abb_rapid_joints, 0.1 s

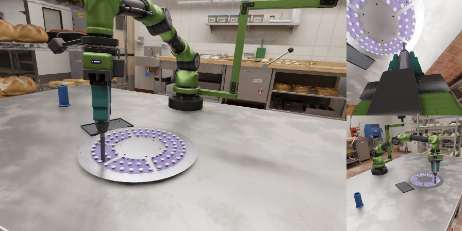R joints 5 60 21 37 -49 99 -144, 599 16 127, 4 0 -100, 85 52 3, 30. Camera 933 319 263, -88 -36 -30, -39 92 5
MoveAbsJ [5.0,60.0,20.7,37.5,-48.9,99.0,-144.4], vmax, fine, tool0;
g_MoveTo 30.3;

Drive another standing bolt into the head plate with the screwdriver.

MoveAbsJ [4.3,60.0,19.9,35.3,-49.7,101.8,-145.9], vmax, fine, tool0;
g_MoveTo 0.3;
